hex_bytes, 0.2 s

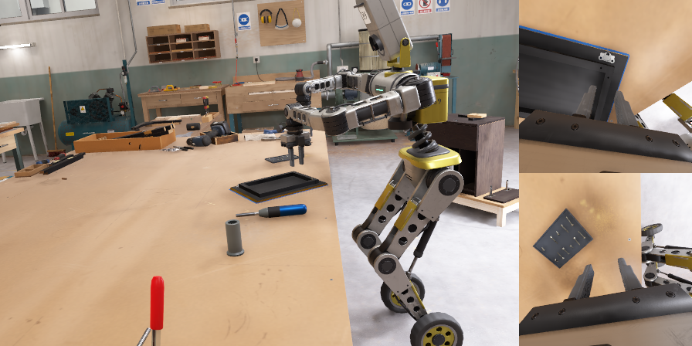R 181 397 2114, -1 100 0, 100 1 -6, 45. L 114 452 1803, 0 100 0, 87 0 49, 34. Base. Camera 521, -2 26 97, 100 8 0

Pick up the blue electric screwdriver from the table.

80080080080080080097F803807757800800800B12800800800
